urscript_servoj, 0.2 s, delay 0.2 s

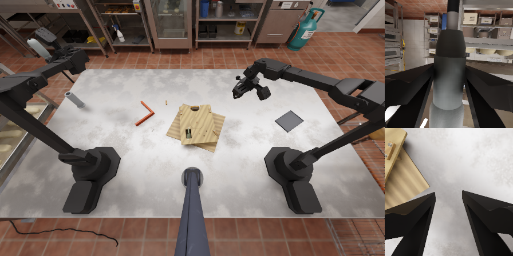R joints 34 5 101 1 65 -7, 398 -240 902, 13 12 -98, 64 -77 0, 30. L joints -3 12 95 -82 75 -75, 499 685 1040, 16 97 -20, -99 16 -1, 29. Head 0 60. Camera -93 0 1412, 50 0 -87, 0 -100 0
servoj([0.5861, 0.0814, 1.7564, 0.0252, 1.1285, -0.1227]) # right
rq_move(139) # right
servoj([-0.0450, 0.2053, 1.6661, -1.4346, 1.3121, -1.3038]) # left
rq_move(142) # left
set_head([0.0006, 1.0462])

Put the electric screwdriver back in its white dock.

servoj([-0.1420, 0.1928, 1.7225, -1.4297, 1.3589, -1.2496]) # left
rq_move(181) # left
